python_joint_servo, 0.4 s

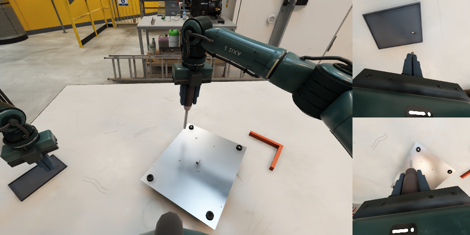R joints 90 14 -78 64 -93 98 40, 561 -59 219, 0 6 -100, 18 -98 -6, 30. L joints 65 73 -76 102 -99 82 62, 422 393 70, 1 0 -100, 54 -84 0, 2. Torso joints 351. Base. Camera 114 -3 528, 76 -3 -65, -3 -100 0
right.servo_j([1.578, 0.239, -1.368, 1.116, -1.618, 1.712, 0.695])
right.gripper.move(0.030)
left.servo_j([1.128, 1.269, -1.318, 1.779, -1.735, 1.428, 1.081])
left.gripper.move(0.002)
torso.move(0.351)
base.move(0.000, 0.000, 0.000)

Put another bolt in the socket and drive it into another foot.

right.servo_j([1.520, 0.322, -1.301, 1.521, -1.560, 1.650, 1.017])
right.gripper.move(0.001)
left.servo_j([1.169, 1.323, -1.384, 1.955, -1.749, 1.399, 0.700])
left.gripper.move(0.000)
torso.move(0.350)
